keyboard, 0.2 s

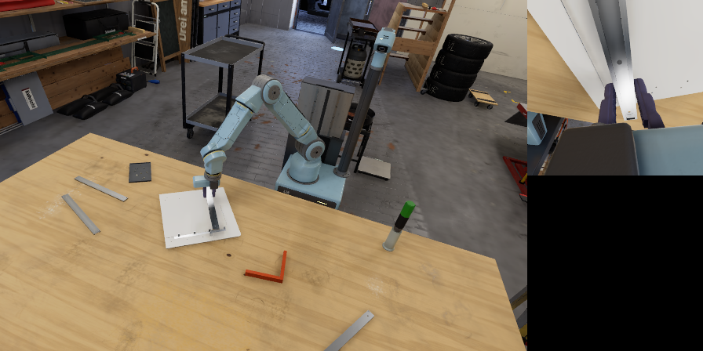R -109 864 1028, 0 100 0, -96 0 -27, 24. Base. Camera 1691, 7 58 81, 99 -12 0

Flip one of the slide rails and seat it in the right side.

> a1 f13 w1 q3 x24
